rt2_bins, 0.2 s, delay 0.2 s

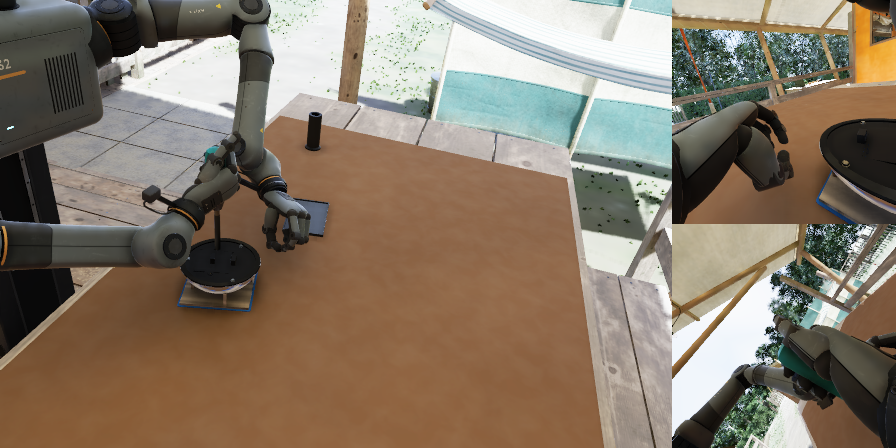R 442 106 1021, -67 66 33, 73 67 15, 0, tips 72 93 78, 24 39 90, 6 27 76, -12 26 70. L 584 145 816, 32 -56 -76, -90 8 -44, 1, tips 17 -34 107, 25 -59 109, 6 -44 75, -13 -40 67. Base. Camera 1050 -610 1478, -36 76 -55, 87 48 10

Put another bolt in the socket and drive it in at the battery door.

0 127 127 128 128 128 138 255 128 128 128 128 128 128 128 128 128 128 128 128 128 128 128 128 128 128 252 128 128 128 128 128 128 128 128 128 128 128 128 128 128 128
